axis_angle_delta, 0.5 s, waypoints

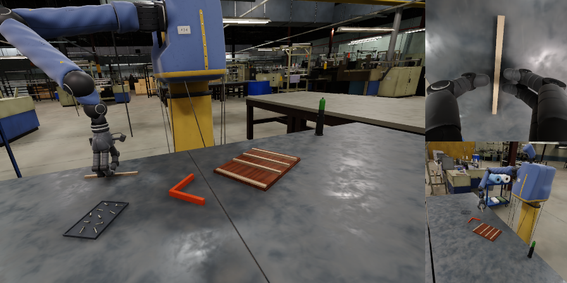R 501 -481 17, 0 1 -100, 97 -25 -1, 24, tips 0 -24 159, 15 23 160, -15 23 160. Base. Camera 1343 -292 374, -91 27 -31, 30 95 -6

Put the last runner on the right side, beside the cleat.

position: -0.1 0.0 -1.4; rotation: 0.30 -0.82 0.49 0.2; gripper: 2.4; thumb: 0.0 -0.1 0.0; index: 0.0 0.0 0.0; middle: 0.0 0.0 0.0
base: 0.0 0.0 0.0
